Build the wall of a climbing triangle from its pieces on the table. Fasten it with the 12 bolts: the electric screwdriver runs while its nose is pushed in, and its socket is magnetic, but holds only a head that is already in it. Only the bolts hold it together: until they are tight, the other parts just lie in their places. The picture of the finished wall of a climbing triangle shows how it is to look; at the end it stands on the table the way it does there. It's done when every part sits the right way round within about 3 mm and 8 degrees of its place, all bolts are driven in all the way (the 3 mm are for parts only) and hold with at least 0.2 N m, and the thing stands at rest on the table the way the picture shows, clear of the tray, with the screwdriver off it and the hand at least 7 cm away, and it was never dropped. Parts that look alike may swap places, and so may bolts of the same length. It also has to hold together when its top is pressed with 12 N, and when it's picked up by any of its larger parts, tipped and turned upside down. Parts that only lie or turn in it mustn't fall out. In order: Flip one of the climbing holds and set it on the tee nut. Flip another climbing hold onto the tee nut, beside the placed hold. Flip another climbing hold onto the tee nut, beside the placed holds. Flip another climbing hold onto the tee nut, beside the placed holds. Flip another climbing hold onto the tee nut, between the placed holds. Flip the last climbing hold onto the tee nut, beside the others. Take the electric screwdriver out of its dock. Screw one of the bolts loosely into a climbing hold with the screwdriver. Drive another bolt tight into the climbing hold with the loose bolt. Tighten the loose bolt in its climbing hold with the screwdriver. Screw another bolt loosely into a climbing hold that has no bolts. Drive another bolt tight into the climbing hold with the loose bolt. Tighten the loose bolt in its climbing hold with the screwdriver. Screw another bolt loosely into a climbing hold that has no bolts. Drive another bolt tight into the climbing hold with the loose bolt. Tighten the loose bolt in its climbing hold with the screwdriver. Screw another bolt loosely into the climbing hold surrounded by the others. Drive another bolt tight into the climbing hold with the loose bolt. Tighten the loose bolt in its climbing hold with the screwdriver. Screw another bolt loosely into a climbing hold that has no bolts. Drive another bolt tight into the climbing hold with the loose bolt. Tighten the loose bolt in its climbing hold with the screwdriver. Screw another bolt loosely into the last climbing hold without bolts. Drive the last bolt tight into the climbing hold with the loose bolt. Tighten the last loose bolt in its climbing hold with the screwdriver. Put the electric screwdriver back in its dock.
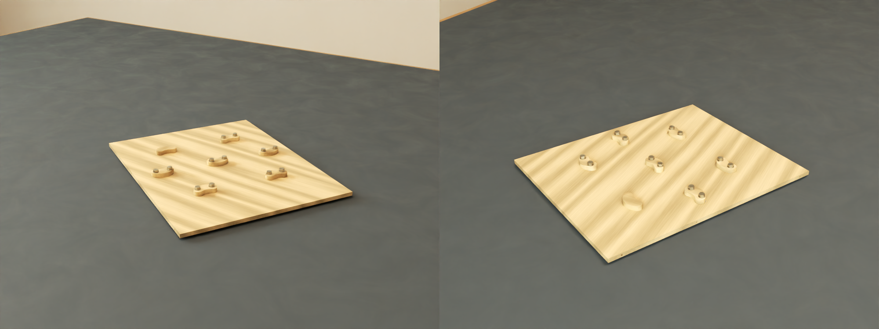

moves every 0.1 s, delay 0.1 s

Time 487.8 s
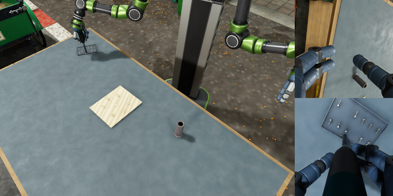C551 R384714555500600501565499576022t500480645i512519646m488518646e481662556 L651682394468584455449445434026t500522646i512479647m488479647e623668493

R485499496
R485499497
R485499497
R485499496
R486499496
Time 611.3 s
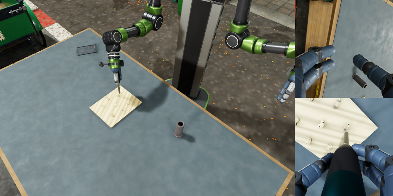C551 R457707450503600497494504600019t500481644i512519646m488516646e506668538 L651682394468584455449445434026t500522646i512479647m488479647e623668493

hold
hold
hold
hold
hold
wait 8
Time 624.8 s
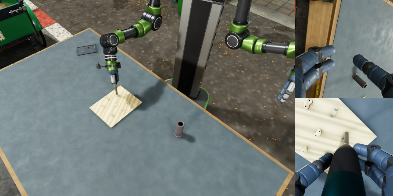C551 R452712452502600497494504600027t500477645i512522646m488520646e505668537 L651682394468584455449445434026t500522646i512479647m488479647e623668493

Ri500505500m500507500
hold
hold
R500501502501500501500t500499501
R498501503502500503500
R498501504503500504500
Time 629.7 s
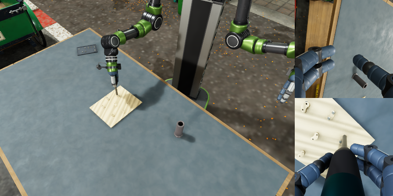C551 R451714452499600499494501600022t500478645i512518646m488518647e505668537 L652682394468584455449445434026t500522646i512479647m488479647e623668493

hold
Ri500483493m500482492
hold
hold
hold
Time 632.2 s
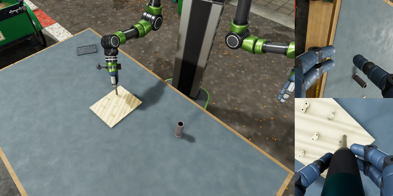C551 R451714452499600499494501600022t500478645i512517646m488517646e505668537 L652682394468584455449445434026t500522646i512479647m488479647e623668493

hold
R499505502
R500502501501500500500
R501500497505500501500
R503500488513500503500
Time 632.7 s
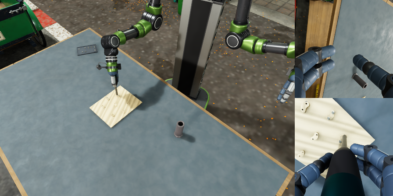C551 R451714452499600499494501600022t500478645i512517646m488517646e505668537 L652682394468584455449445434026t500522646i512479647m488479647e623668493

R505502478521500506500
R507506470529500508500
R508507468531500508500
R508505470529500508500i500482493
R506501478523500507500
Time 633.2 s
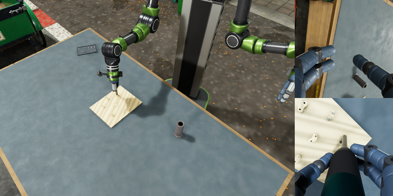C551 R453715445493596526495474596022t500479645i512518646m488517646e499663522 L652682394468584455449445434026t500522646i512479647m488479647e623668493

R504494487515500505500m500481492
R502489498504499502500
R500484508491500498500
R499484517480500495500
R498486526470500492500
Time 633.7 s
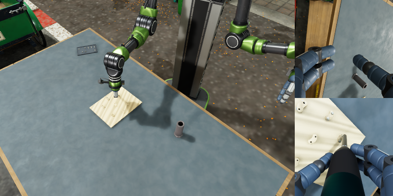C551 R454713440488590543496457590022t500478645i512518646m488517646e497658511 L651682393468584455449445433026t500522646i512479647m488479647e623668493

R498488529466500492500
R498492527469500493500
R499497520477500495500
R500501512486500497500
R500504506
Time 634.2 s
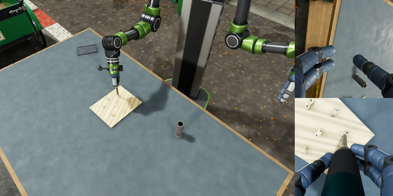C551 R454710448497600506494494600022t500479645i512518646m488517646e504667533 L651681394468584455449445434026t500522646i512479647m488479647e623668493

R500505503
R500506502
R500506501
R500506501
R500507501
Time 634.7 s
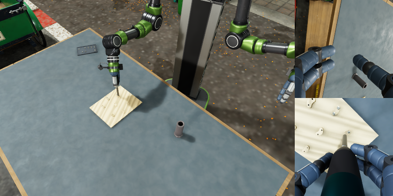C551 R454712449498600499494500600022t500479645i512518646m488517646e505667536 L651682394468584455449445434026t500522646i512479647m488479647e623668493

R500507501
R500507501
hold
R501506501i500481492
hold
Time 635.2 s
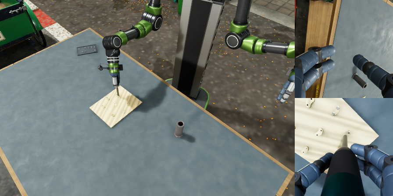C551 R454713449498600500494500600022t500479645i512518646m488518646e505667536 L651682394468584455449445434026t500522646i512479647m488479647e623668493

R500507502t500521492
R499507502500500500500
hold
hold
R500507502
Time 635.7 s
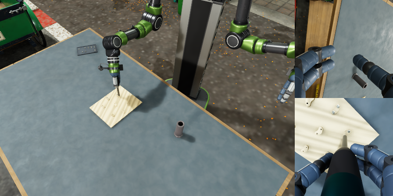C551 R454713449499600500494500600022t500479645i512518646m488517646e505667536 L652682394468584455449445434026t500522646i512479647m488479647e623668493

R500508502
hold
hold
hold
R500506503
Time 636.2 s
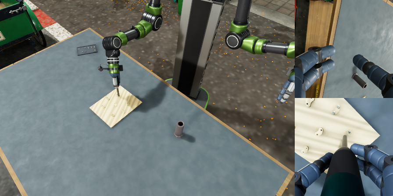C551 R454714449499600500494500600022t500479645i512518646m488517646e505667536 L652682394468584455449445434026t500522646i512479647m488479647e623668493

hold
hold
hold
hold
hold
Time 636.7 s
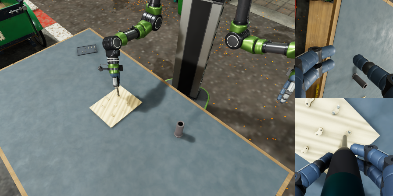C551 R454714449499600500494500600022t500479645i512518646m488517646e505667536 L652682394468584455449445434026t500522646i512479647m488479647e623668493

R499506502
hold
hold
R500506502
hold
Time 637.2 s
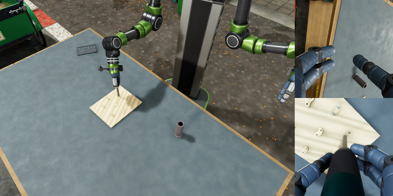C551 R454714449499600500494500600022t500479645i512518646m488517646e505667536 L652682394468584455449445434026t500522646i512479647m488479647e623668493

hold
Rt500521491
R500506503
hold
hold
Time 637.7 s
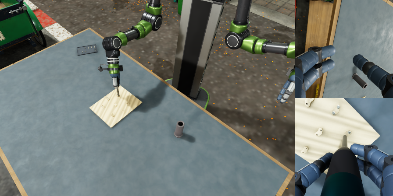C551 R454714449499600500494500600022t500479645i512518646m488517646e505667536 L652682394468584455449445434026t500522646i512479647m488479647e623668493

hold
hold
hold
hold
hold
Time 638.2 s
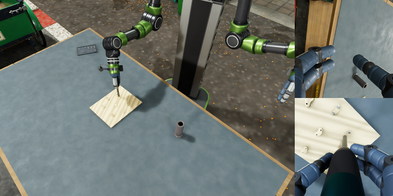C551 R454714449499600499494500600022t500479645i512518646m488517646e505667536 L652682394468584455449445434026t500522646i512479647m488479647e623668493

hold
hold
hold
hold
hold
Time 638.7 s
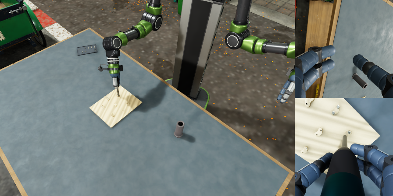C551 R454714449499600500494500600022t500479645i512518646m488517646e505667536 L652682394468584455449445434026t500522646i512479647m488479647e623668493

hold
hold
hold
hold
hold
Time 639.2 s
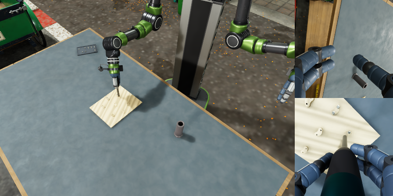C551 R454714449499600499494500600022t500479645i512518646m488517646e505667536 L652682394468584455449445434026t500522646i512479647m488479647e623668493

hold
hold
hold
hold
hold
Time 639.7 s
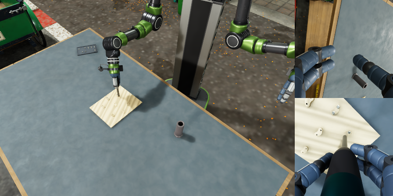C551 R454714449499600499494500600022t500479645i512518646m488517646e505667536 L652682394468584455449445434026t500522646i512479647m488479647e623668493

hold
hold
hold
hold
hold
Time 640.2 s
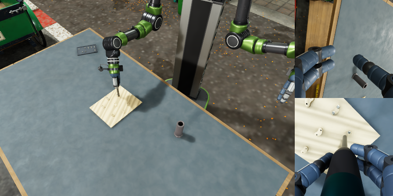C551 R454714449499600499494500600022t500479645i512518646m488517646e505667536 L652682394468584455449445434026t500522646i512479647m488479647e623668493

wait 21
R500504502
R499502502500500500500
R496500502499500496500
R487499505497500489500
R478501507495500480500
R470505510492500472500
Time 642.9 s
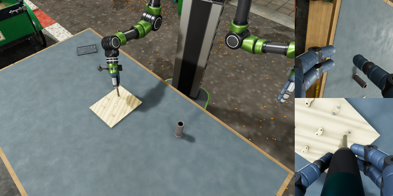C551 R453714449503600499494502600022t500479645i512518646m488517646e504667536 L652682394468584455449445434026t500522646i512479647m488479647e623668493

R467507511491500469500
R469506511491500471500
R475502509493500477500
R484496507495500485500
R491490507498500493500
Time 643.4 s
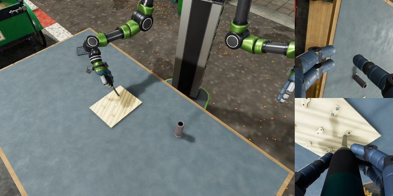C551 R443715452538592488497514599022t500479645i512518646m488517646e489663530 L651681394468584455449445434026t500522646i512479647m488479647e623668493

R495488512499500499500
R493488521500500502500
R489489533501499504500
R485488544501499506500
R481486552502499507500
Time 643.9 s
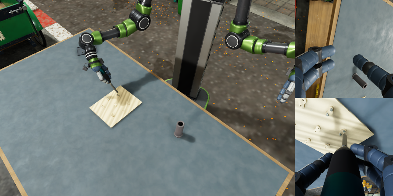C551 R440712458542590487497516599022t500479645i512518646m488517646e488663532 L651681394468584455449445434026t500522646i512479647m488479647e623668493

R480485558502499507500
R479486562502498508500
R479487564502498508500
R480488564502498508500
R480489564502498508500
